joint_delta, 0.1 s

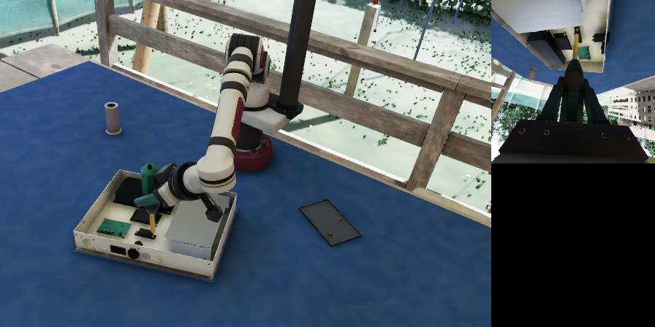R joints -25 57 62 -76 112 84, 456 43 160, -9 -74 -66, 99 1 -15, 34. Camera 969 546 768, -71 -39 -58, -54 84 9

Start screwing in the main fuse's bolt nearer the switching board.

R496533448468549452466
